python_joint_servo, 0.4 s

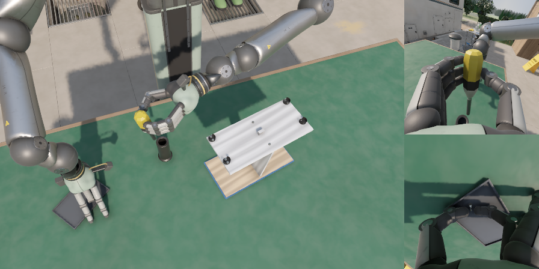R joints 29 49 -40 66 -72 -30 81, 478 -450 762, -1 0 -100, 100 8 -1, 8, tips 0 -14 128, 23 103 129, 0 12 129, -23 100 131. L joints 38 21 -78 100 -3 -6 139, 461 -228 1027, 29 -95 -14, -94 -31 14, 26, tips 0 24 144, 23 -20 146, 0 -20 146, -23 -20 147. Torso joints 841. Base. Camera 863 -233 1634, -46 18 -87, 33 94 2
right.servo_j([0.515, 0.854, -0.699, 1.149, -1.260, -0.530, 1.413])
right.gripper.move(0.008)
right.move_thumb(0.000, -0.014, 0.128)
right.move_index(0.023, 0.103, 0.129)
right.move_middle(0.000, 0.012, 0.129)
right.move_ring(-0.023, 0.100, 0.131)
left.servo_j([0.655, 0.374, -1.367, 1.753, -0.055, -0.101, 2.427])
left.gripper.move(0.026)
left.move_thumb(0.000, 0.024, 0.144)
left.move_index(0.023, -0.020, 0.146)
left.move_middle(0.000, -0.020, 0.146)
left.move_ring(-0.023, -0.020, 0.147)
torso.move(0.841)
base.move(0.000, 0.000, 0.000)

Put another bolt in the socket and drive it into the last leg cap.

right.servo_j([0.513, 0.850, -0.702, 1.141, -1.254, -0.529, 1.407])
right.gripper.move(0.000)
right.move_thumb(0.000, -0.010, 0.129)
right.move_index(0.023, 0.102, 0.130)
right.move_middle(0.000, 0.008, 0.130)
right.move_ring(-0.023, 0.103, 0.129)
left.servo_j([0.656, 0.374, -1.366, 1.755, -0.057, -0.102, 2.429])
left.gripper.move(0.011)
left.move_thumb(0.000, -0.001, 0.134)
left.move_index(0.023, -0.007, 0.142)
left.move_middle(0.000, -0.007, 0.142)
left.move_ring(-0.023, -0.006, 0.142)
